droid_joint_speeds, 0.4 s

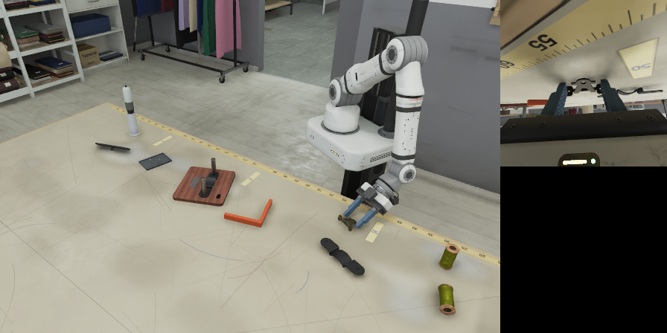R joints -76 47 120 -90 49 163, 332 419 15, 77 -3 -64, 4 100 0, 52. Torso joints 455. Base. Camera 1079 1074 844, -40 -73 -55, -88 47 0

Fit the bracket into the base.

[0.00, 0.00, 0.00, 0.01, -0.01, -0.01, 1.00, 0.000, 0.000, 0.000, 0.000]
